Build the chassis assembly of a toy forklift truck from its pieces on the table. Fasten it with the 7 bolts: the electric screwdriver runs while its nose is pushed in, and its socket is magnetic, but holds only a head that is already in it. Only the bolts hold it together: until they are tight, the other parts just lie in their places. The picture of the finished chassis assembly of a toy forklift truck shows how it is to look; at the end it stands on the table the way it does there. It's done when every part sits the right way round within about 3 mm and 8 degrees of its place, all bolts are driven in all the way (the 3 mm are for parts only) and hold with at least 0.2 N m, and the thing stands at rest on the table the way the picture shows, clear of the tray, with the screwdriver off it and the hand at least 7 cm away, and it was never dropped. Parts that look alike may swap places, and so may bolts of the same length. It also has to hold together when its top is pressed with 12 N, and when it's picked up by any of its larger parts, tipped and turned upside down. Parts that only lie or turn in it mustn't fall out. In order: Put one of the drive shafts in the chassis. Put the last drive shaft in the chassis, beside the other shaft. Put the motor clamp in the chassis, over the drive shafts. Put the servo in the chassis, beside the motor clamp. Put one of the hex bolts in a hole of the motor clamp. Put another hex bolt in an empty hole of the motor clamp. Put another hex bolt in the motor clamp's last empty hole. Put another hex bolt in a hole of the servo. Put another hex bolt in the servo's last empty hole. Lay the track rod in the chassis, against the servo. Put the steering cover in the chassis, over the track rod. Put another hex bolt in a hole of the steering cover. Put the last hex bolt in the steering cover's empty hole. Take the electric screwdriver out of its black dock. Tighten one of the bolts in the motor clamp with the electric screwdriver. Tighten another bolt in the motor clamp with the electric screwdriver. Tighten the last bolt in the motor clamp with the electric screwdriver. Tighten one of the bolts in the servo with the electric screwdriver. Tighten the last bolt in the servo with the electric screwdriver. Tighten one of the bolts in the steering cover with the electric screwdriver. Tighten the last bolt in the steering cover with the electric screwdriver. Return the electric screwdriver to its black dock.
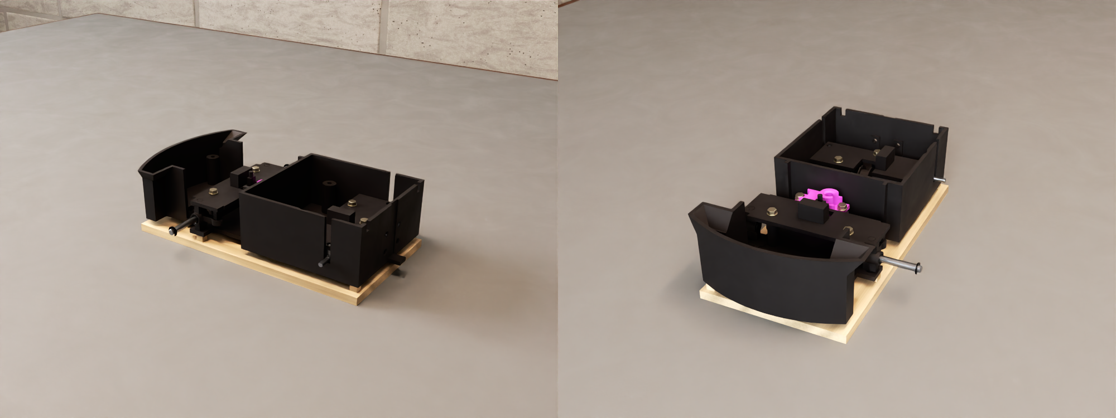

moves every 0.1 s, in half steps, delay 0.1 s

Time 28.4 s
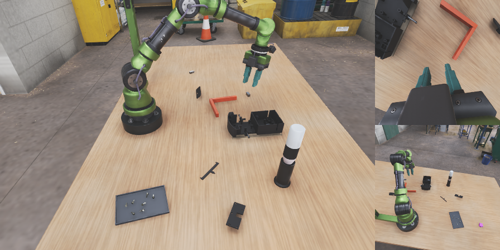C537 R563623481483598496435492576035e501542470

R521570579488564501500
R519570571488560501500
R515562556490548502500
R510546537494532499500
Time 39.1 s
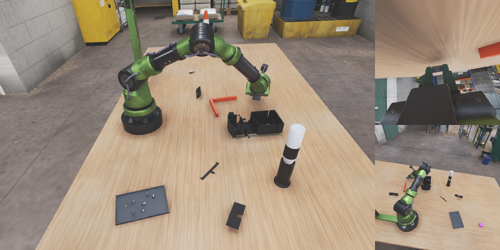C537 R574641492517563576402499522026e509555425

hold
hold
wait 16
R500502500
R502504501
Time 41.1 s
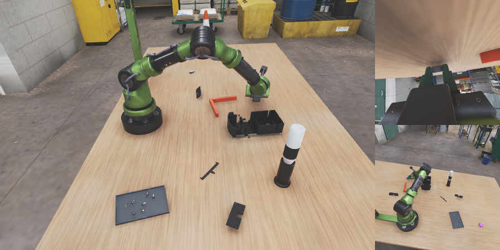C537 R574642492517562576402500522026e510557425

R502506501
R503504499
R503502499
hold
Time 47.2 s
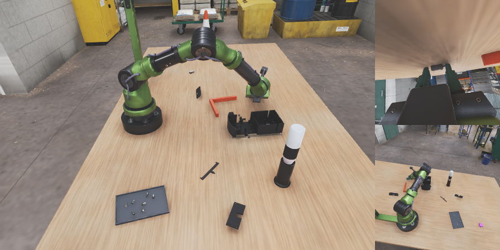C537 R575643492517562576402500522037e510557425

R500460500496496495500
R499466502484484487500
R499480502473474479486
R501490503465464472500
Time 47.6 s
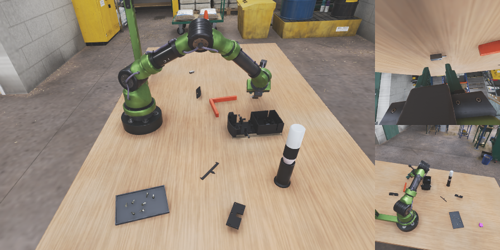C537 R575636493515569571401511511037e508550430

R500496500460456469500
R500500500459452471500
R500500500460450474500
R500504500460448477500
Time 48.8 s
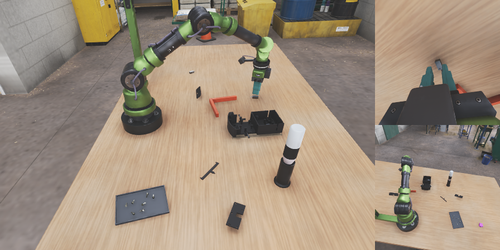C537 R575639492500600507469506405023e510550460

R501518498486476501500
R501510498
hold
hold
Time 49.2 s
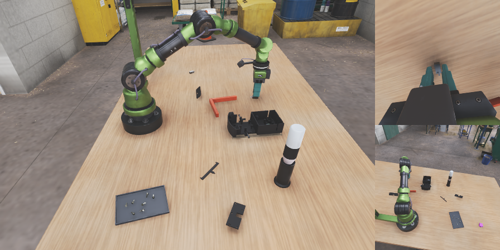C537 R575642492499600500479500402023e511552462

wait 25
R500502500
R500508500
R500512500498500499500
R500510500
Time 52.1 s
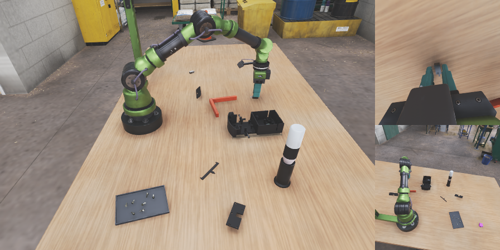C537 R575643492499600500479500402023e511553462

R500508500
R500506500
R498504499e502502492
hold
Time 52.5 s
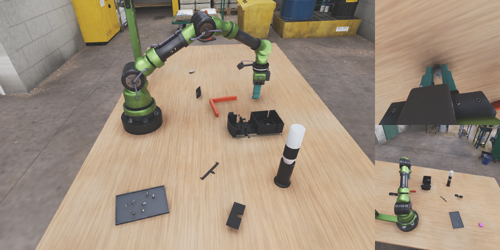C537 R575644492499600500479500402023e512553462

hold
hold
R502500501498500499477
hold
hold
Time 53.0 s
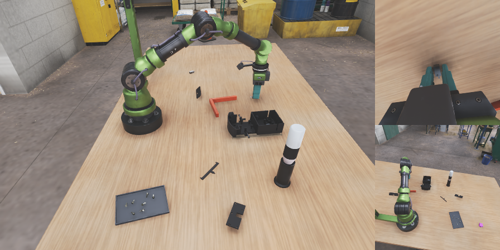C537 R575644492500600499479499402023e512554462

hold
hold
hold
hold
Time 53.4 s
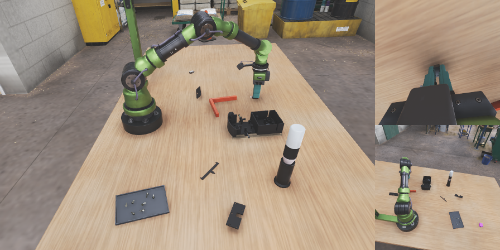C537 R575644492500600499479499402012e512554462

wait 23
R500498500
R500494500
R500488500
R499480497500502500500
R500472491500508500500
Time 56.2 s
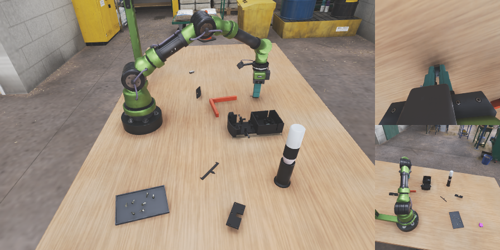C537 R575642491500600499479499402012e511552462

R502466471500520500500
R501462451500534500500
R500462428500550500500
R499462413499560502500
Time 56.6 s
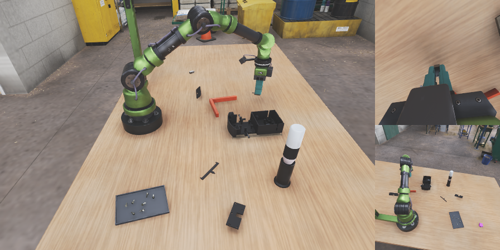C537 R575635484500600499461499408012e509548460

R500464407499564502500
R500468407500564500500
R501472405500564500500
R503478406499564502500
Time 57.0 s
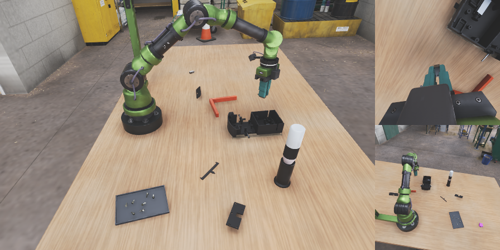C537 R575627461499600499419499441012e504541451

R504486407499564502500
R504494412498560499500
R504504425498552499500
R503512443498540499500
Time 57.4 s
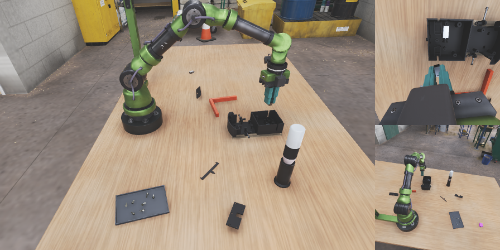C537 R576625445499600499403499477012e504541447

R502520467500522500500
R502520488500508500500
R501512498
hold
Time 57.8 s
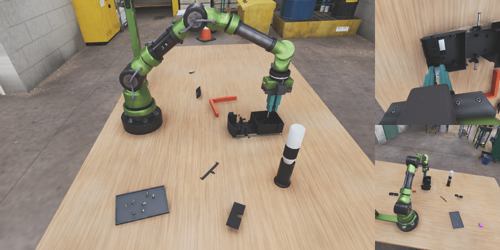C537 R577629439498600499400498492012e505543445

hold
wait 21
R500502500
hold
R498504499499502502500
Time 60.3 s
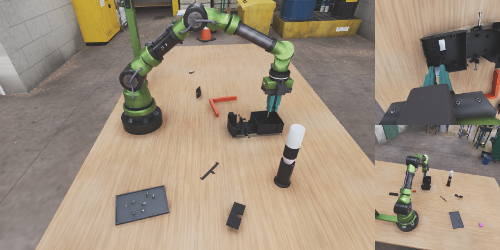C537 R576629439499600499400498491012e505543445

R498508499
R498510499
R498508499
R498506499
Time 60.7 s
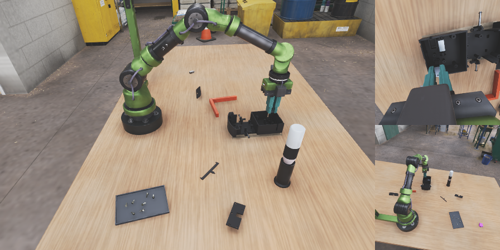C537 R576631439498600499400498492012e506544445

R500504500
R500504500
hold
R500502500
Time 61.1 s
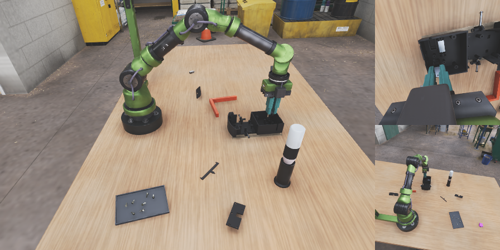C537 R576632439498600499400498492012e506544445

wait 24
R501502503
R502504505
R502510505
R499516502
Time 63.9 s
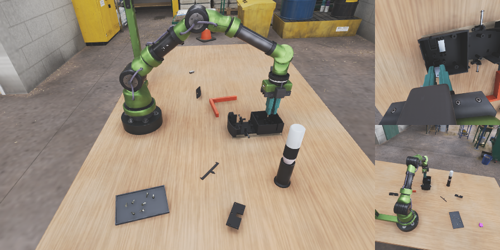C537 R576632439498600499400498492012e506544445

R499520502
R500518500
R500512500
R498508499
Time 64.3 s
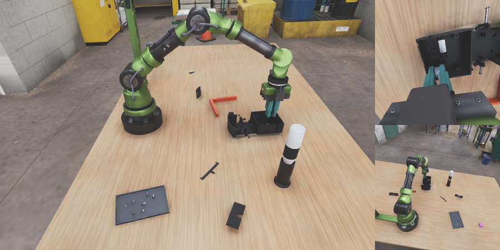C537 R576636439498600499400498492012e507546445

R500506500e501502494
R500506500
R500504500
R500502500
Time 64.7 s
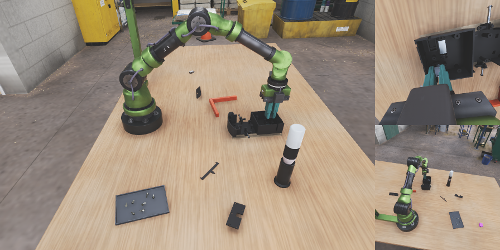C537 R576638439498600499400498492012e508546445

hold
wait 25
R501502498
hold
R500504500
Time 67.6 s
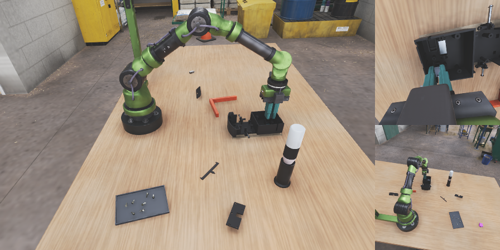C537 R576638439498600499400498492012e508546444

hold
R500502500
hold
hold
hold
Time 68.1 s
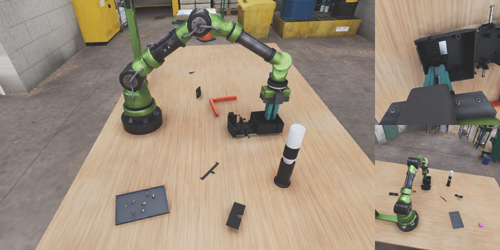C537 R576639439498600499400498492012e508547444

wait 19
R500500500500500500515
R500500500500500500505
hold
hold
hold
hold
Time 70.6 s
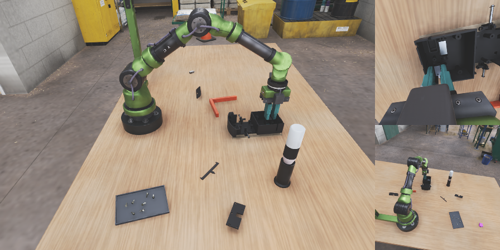C537 R576639439498600499400498492017e508547444

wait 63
R500498500
R500478500
R499454502
R500450509500496500500
R494460520500492500500
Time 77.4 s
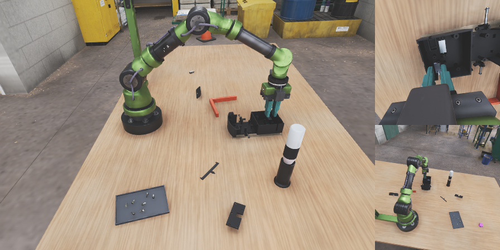C537 R576634439498600499400498492017e507545445

R484474546500484500500
R472486574500474500506
R464496592500466500500
R461498602500462500500
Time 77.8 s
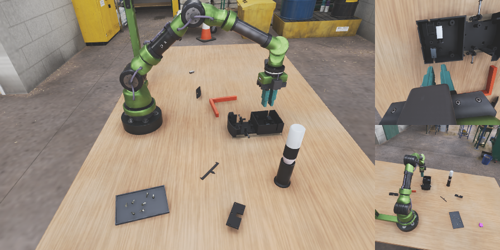C537 R572628451499600499403498477017e501538450

R460500601500460500500
R455504596500458500500
R453504593500458500500
R452500594500458500500
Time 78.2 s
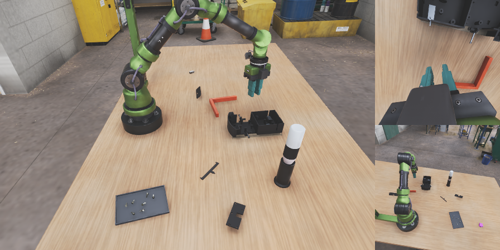C537 R563628472499600498414498449023e496534457

R451498596502458501500e483488523
R448500597502458501500
R447502594500456500500
R449502595500456500500
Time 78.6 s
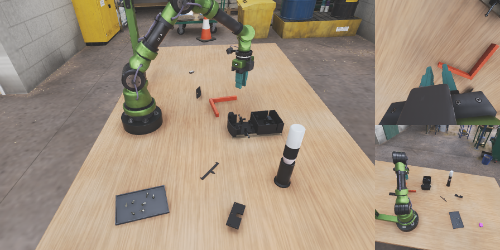C537 R554628490500600498431499428023e493532461

R447504594500456500500
R445508595499456502500
R442510596499456502500
R441510598500456500500
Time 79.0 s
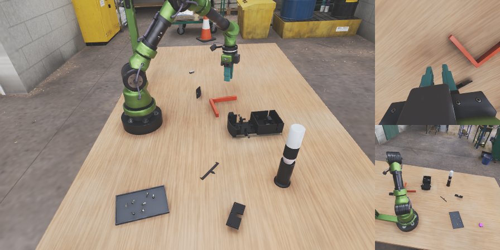C537 R541629513500600497462498407023e490533471

R443510594500456500500
R442512591500456500500
R443514590500458500500
R441516589500460500500e501526544
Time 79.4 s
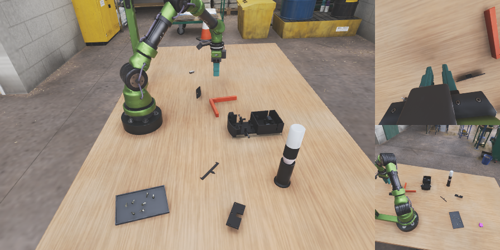C537 R528632534501600497494497400023e489536481

R438516587500460500500
R434516585500460500500
R432516584500460500500
R432514584500462500500
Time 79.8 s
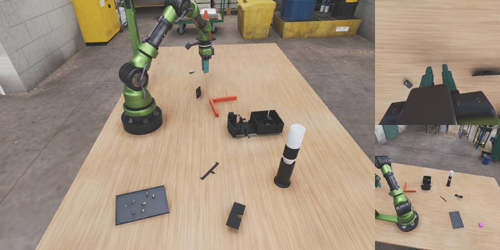C537 R514635552502600497524497403023e488542491

R435516579500464500500
R439518572500468500500
R453522554500476500500
R469522536500486500500
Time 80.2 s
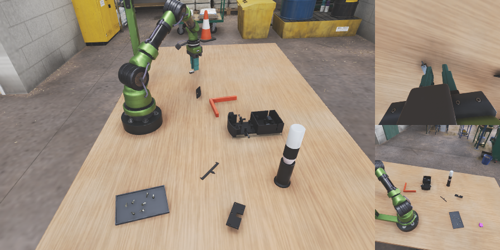C537 R501639568503600497548496412023e484549502

R486514518500494500500
R495504504
hold
hold
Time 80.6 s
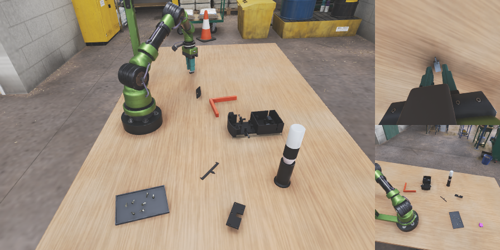C537 R498641572503600497552496415023e483551504

R500500500
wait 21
R500502500
R502510501501498503500
R502516501503498504500
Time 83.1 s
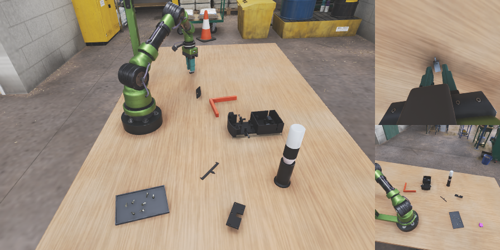C537 R498642572503600497552496415023e483551504

R502514501503498504500
R499508502
R500506500502498501500
R498504499
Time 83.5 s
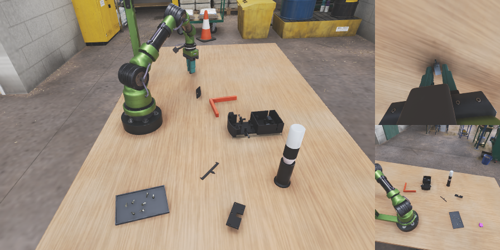C537 R498644572501600498553498415023e485553504

hold
hold
R501500498500500500477
hold
hold
